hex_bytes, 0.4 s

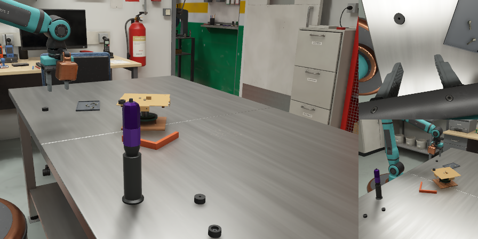R -463 288 1345, -9 99 11, 78 0 63, 56. Base. Camera 398, 1 29 96, 100 -2 0

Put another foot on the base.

A487309557EB6FA7EF7E8800800800
